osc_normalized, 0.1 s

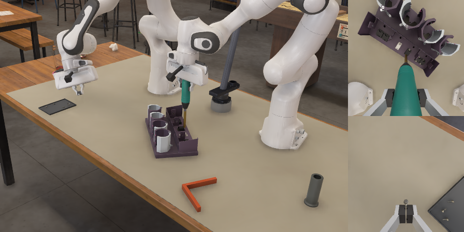R 515 -435 91, 9 46 -88, 63 -71 -31, 2. L 315 44 221, 0 1 -100, 0 -100 -1, 36. Camera 1479 1068 888, -65 -61 -46, -70 72 4

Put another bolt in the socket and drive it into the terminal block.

[-0.056, 0.110, 0.020, 0.147, -0.130, 0.114, 0.99, 0.002, 0.000, 0.000, 0.000, 0.000, 0.000, 0.34]
